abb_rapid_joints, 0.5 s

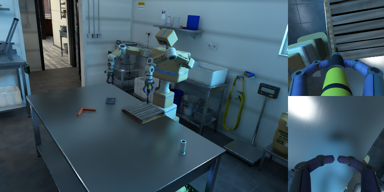R joints 105 56 -127 80 -66 12 -76, 398 -491 90, 0 1 -100, -99 -17 0, 6, tips 0 -12 130, 0 11 130. L joints 117 -3 -127 89 -54 27 -9, 398 91 156, -1 4 -100, 98 -20 -2, 24, tips 0 22 130, 0 -19 130. Torso joints 492. Base. Camera 1903 1339 894, -70 -61 -37, -67 74 7
T_ROB_R: MoveAbsJ [104.8,56.3,-126.8,80.0,-65.8,11.8,-75.8], vmax, fine, tool0;
T_ROB_R: g_MoveTo 6.0;
T_ROB_R: Set_thumb [0.0,-11.8,129.8];
T_ROB_R: Set_index [0.0,10.8,130.4];
T_ROB_L: MoveAbsJ [117.2,-3.3,-127.4,89.4,-53.6,26.6,-9.3], vmax, fine, tool0;
T_ROB_L: g_MoveTo 24.4;
T_ROB_L: Set_thumb [0.0,21.8,129.9];
T_ROB_L: Set_index [0.0,-19.3,130.0];
Set_torso [491.6];
Set_base [0.0,0.0,0.0];

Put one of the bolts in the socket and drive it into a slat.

T_ROB_R: g_MoveTo 6.4;
T_ROB_R: Set_thumb [0.0,-11.7,129.8];
T_ROB_R: Set_index [0.0,10.7,130.5];
T_ROB_L: MoveAbsJ [117.5,-3.3,-127.1,89.5,-53.8,26.9,-9.2], vmax, fine, tool0;
T_ROB_L: g_MoveTo 9.5;
T_ROB_L: Set_thumb [0.0,1.9,118.0];
T_ROB_L: Set_index [0.0,10.6,108.0];
